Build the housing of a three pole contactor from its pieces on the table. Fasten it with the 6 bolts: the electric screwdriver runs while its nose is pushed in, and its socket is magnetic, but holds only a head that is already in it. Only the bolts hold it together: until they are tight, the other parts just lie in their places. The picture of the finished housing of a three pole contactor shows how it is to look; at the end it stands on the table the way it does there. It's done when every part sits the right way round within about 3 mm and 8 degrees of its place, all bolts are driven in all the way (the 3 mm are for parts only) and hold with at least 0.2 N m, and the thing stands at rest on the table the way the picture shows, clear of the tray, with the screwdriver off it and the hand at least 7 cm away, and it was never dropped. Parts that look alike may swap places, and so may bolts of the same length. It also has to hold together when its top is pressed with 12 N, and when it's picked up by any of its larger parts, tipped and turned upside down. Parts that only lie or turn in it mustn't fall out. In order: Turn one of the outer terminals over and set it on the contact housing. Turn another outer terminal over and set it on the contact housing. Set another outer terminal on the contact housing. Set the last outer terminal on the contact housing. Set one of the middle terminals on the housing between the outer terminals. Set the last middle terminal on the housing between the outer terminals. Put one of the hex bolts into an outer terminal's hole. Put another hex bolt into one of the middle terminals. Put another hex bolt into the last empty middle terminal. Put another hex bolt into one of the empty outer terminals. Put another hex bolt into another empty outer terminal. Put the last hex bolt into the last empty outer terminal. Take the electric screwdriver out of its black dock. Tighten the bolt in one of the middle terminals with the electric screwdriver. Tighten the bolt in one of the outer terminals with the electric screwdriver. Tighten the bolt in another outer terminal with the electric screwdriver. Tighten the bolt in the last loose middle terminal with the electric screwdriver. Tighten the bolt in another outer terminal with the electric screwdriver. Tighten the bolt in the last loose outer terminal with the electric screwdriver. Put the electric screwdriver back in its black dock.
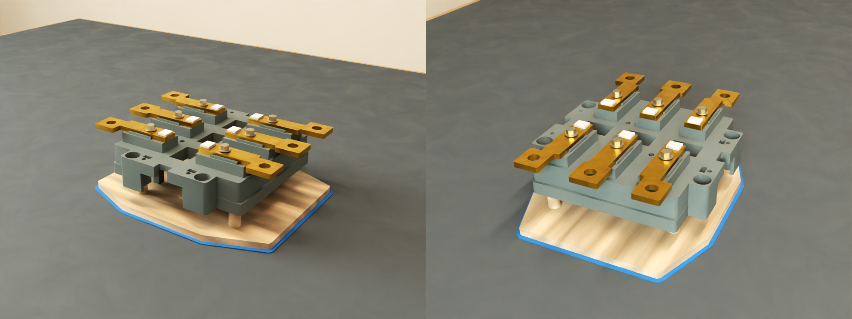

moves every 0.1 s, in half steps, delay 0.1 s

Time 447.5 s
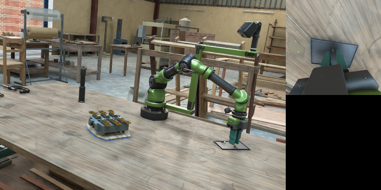C514 R626629578501600499415500447020e562540611

R500518500
R500512500
R500506500
hold
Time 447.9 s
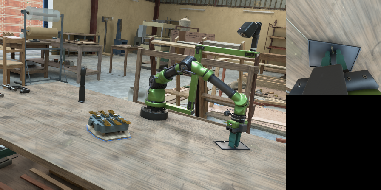C514 R626632578501600499415500447020e563542611

hold
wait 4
R500500500500498500480
hold
hold
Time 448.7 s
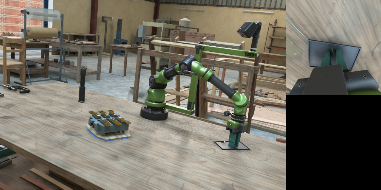C514 R626632578501600499415500447019e563542610

hold
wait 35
R500496500
R500484500
R492470502502500502500
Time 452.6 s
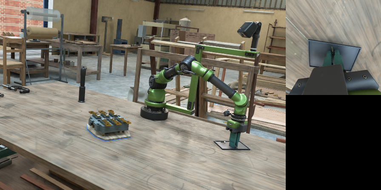C514 R626631578501600499415500447011e563541611

R466458504508496504500
R438456506516490509500
R411466507521486515500
R393478508525482519500
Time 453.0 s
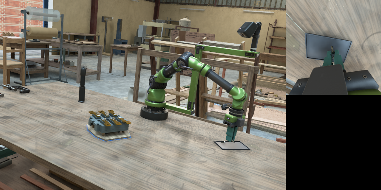C514 R616623579496600506418500442011e556535612

R385484509527482520500
R385484511525482521500e460488496
R387480514525482523500
R387480514525482523500
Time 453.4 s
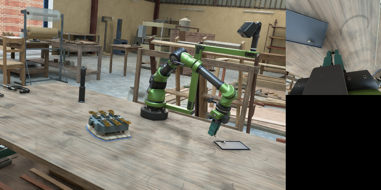C514 R592619581479595523427500432011e547532611

R385480511523482523500
R385480509523480525500
R385480507520480527500
R385480505520482527500
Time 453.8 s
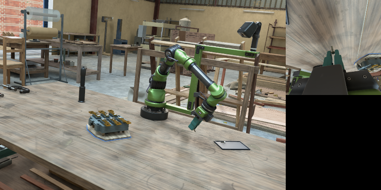C514 R570615583462586533436500423011e543529613

R385478505518482527500
R385476507518480527500
R383476507516480529500
R384476505516482529500e486490507
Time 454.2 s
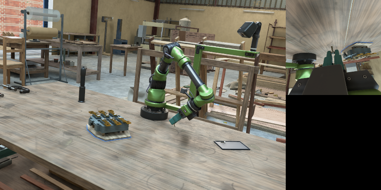C514 R545610585441572537447500415011e540526615

R384478501516482529500
R386480501514480531500
R386480503512480531500
R386478503512480531500
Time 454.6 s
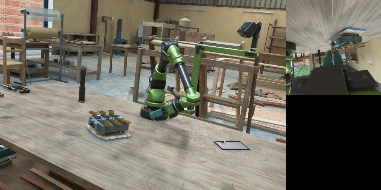C514 R520605586422552535459500409011e537524617

R386476501510482531500
R392482500508482531500
R404496500508482527500e481510489
R426510500507486520500
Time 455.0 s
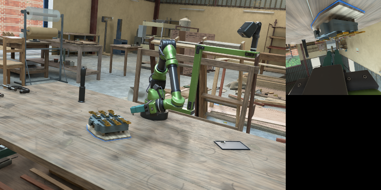C514 R495601586409531527472500404011e535523618

R462522500503492512500
R488524499
R500516500
hold
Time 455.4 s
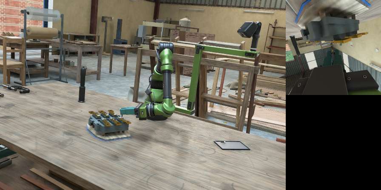C514 R485604586404520521478501402011e532526614

hold
R500500500
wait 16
R500502500
R500506502
R500506504
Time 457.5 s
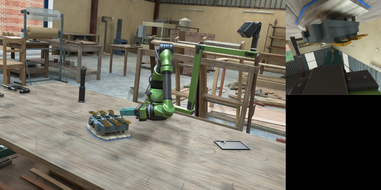C514 R485605586405521521478501402011e532527614

R500506504
R500506502
R500506502
hold
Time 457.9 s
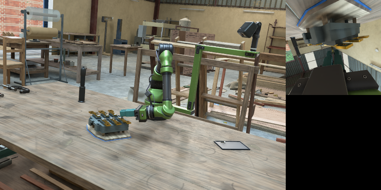C514 R485607587405521521478501402011e532528613

R500502500
hold
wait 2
R498504498
hold
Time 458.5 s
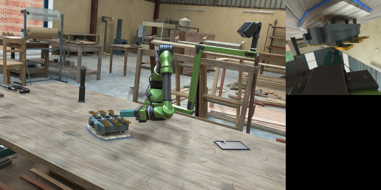C514 R485607587405521521478501402011e532528613

R500502500
R500504500
R500508500
R500510500
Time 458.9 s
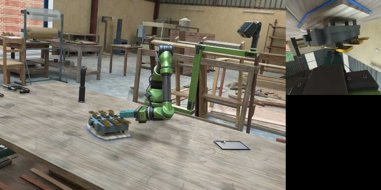C514 R485608587405521521478501402011e532528612

hold
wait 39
R500500498
hold
hold
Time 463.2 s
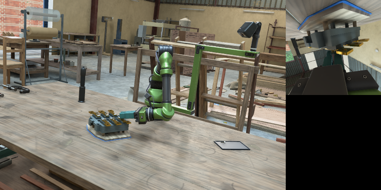C514 R485609587405521521478501402011e532529611

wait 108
R500500500500500500515
R500500500500500500507
hold
hold
hold
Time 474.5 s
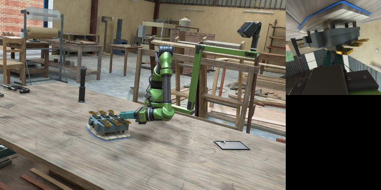C514 R485609587405521521478501402020e532529611

hold
R500498500
R502488500
R504476500500502498500
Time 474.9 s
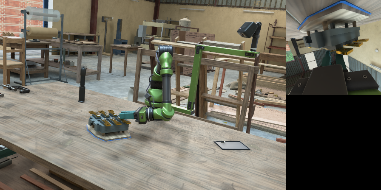C514 R485609587405521521478501402018e532529612

R518468503498512494500
R532470504496522492500
R544482507497528490500
R550496509497532488500
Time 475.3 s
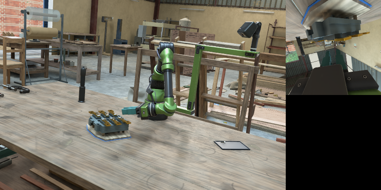C514 R489603587408525529470500405018e533526615

R552502509495534488500
R552504509493534488500
R550504507493534488500
R550504505491534489500
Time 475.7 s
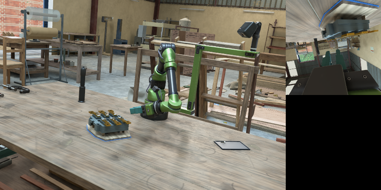C514 R500603589420535549447501415018e535527614

R552504505491534489500e492508492
R554504505491534489500
R554502505489534489500
R554502503488534491500
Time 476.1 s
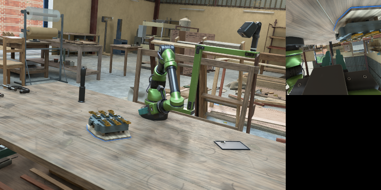C514 R513604590441546567425500434018e534529612

R552502503488534491500
R554504505488534493500
R554506503486534493500
R554506501486534493500
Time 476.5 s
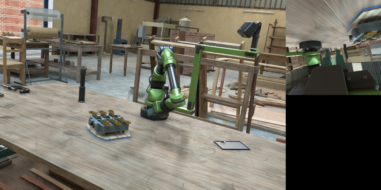C514 R524604591460554574412500452018e533529612

R554506499486534495500
R554506499486534495500
R554506499486534497500
R552508499486534497504
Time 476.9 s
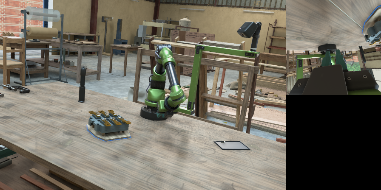C514 R536606591482564575403500476018e531528612

R552508499486534497500
R552506497486534499500
R554506497484534501500
R554508497484534501504
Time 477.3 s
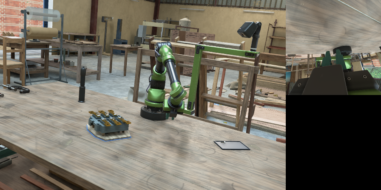C514 R547607591502571570400500502018e530526615

R550508495486534501504
R550506495486534503497
R550508495486534505500
R550508493486534505500
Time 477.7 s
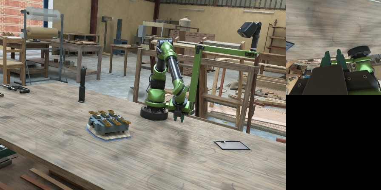C514 R559609590517579559404500528020e532521619

R548510495488532505500
R548510497488532505500
R548510495488534507500
R546510495487534509500
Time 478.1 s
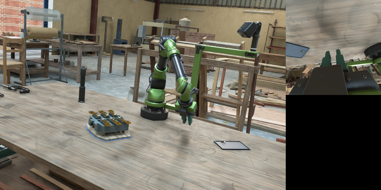C514 R570611589527585545414500551019e535518624

R546508495487534509500
R544508495489534509500
R544510495489534509500
R546510495489534509500
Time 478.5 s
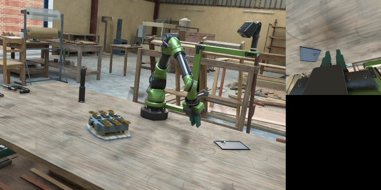C514 R580613588531591530430500571019e540515628

R546508495491534512500
R544508497493534512500
R544508497493534514500e525498511
R544508495493534514500e520502505
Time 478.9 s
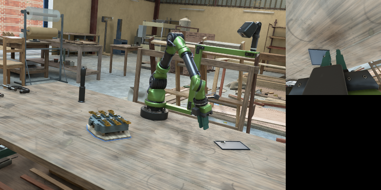C514 R591615587529594516451501587019e546513632

R544508495493534514500e518504501
R544508497495534514500e522508497
R544510499497534514500e526510496
R544508499497534514500e528514494
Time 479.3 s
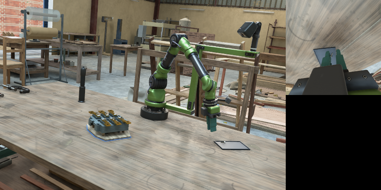C514 R600617586521598505474501597019e551514632

R544508499497534514500e531516492
R542508500499534514504e531520488
R542508498501534514500
R540510498501534514500
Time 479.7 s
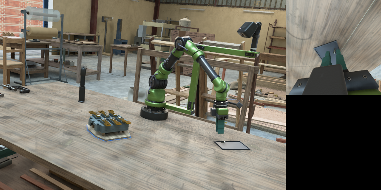C514 R610619585511599499500501600019e557518630

R538516498501532512497
R532520498501528510500e514536465
R520524499500516506500e506532468
R508524498500506502500
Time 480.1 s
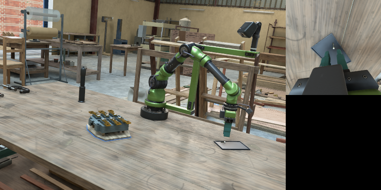C514 R619622585501600499523500597023e563525624

R502516500e499512488
R500506500500500500500
hold
hold
